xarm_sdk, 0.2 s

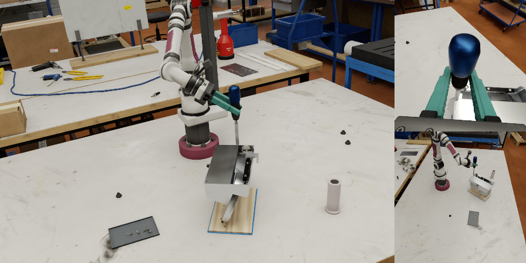R 347 22 310, 48 70 -54, 83 -56 1, 30. Camera 1382 -471 818, -85 29 -45, 37 92 -10
arm.set_servo_cartesian([346.6, 21.8, 310.2, 179.2, -57.5, 56.7])
arm.set_gripper_position(316)

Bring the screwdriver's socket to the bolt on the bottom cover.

arm.set_servo_cartesian([346.2, 22.4, 309.6, 180.3, -57.4, 55.8])
arm.set_gripper_position(3)
